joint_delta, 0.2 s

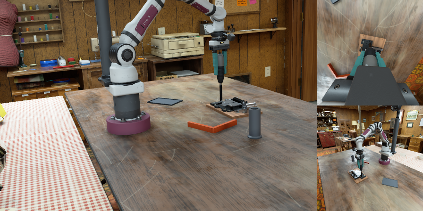R joints -13 37 82 -21 72 -103, 453 99 158, 0 -1 -100, 99 11 0, 32. Camera -315 -1402 450, 29 92 -25, 95 -32 -7

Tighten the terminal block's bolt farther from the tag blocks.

R499504500499497503468
